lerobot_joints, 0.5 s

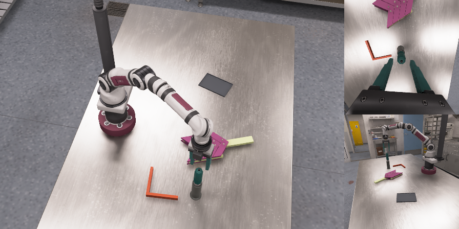R joints 36 43 54 -28 100 36, 419 -290 245, 3 3 -100, 98 -22 2, 48. Camera 445 -1022 1514, -11 59 -80, 98 19 1
{"j1.pos": 35.9, "j2.pos": 42.8, "j3.pos": 53.8, "j4.pos": -28.1, "j5.pos": 99.8, "j6.pos": 35.7, "grip.pos": 60}

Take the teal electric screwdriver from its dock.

{"j1.pos": 35.1, "j2.pos": 44.8, "j3.pos": 50.7, "j4.pos": -32.0, "j5.pos": 102.1, "j6.pos": 34.6, "grip.pos": 60}
